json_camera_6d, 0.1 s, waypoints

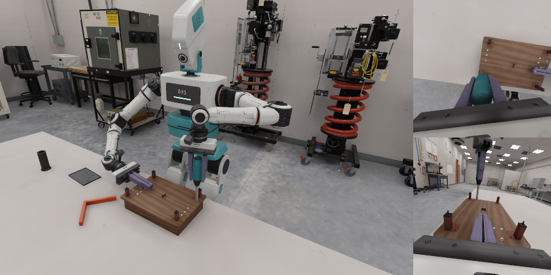R -256 216 997, 85 36 -38, -50 33 -80, 2. L -36 157 881, -4 92 40, -97 -13 19, 37. Base. Camera 687, 4 -92 -40
{"right": {"position": [-0.256, 0.216, 0.997], "rotation": [0.162, -0.873, -0.461, -0.502, 0.329, -0.800], "gripper": 0.002}, "left": {"position": [-0.036, 0.157, 0.881], "rotation": [-0.229, 0.376, -0.898, -0.973, -0.129, 0.194], "gripper": 0.037}, "base": [0.000, 0.000, 0.000]}

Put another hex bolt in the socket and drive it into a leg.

{"right": {"position": [-0.255, 0.225, 1.001], "rotation": [0.164, -0.871, -0.464, -0.503, 0.331, -0.799], "gripper": 0.003}, "left": {"position": [-0.036, 0.160, 0.883], "rotation": [-0.245, 0.379, -0.892, -0.969, -0.139, 0.207], "gripper": 0.000}, "base": [0.000, 0.000, 0.001]}
